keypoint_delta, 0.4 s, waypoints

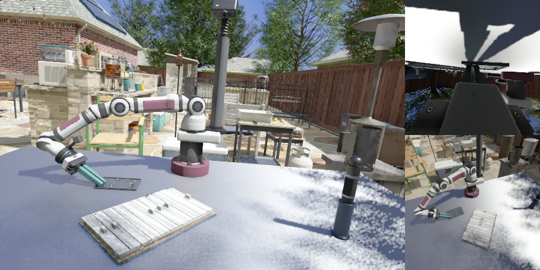R -335 379 838, 85 50 -17, 20 0 98, 6. Camera 396, 2 21 98, 100 -7 0

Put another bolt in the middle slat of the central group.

R500494500501500506499500494
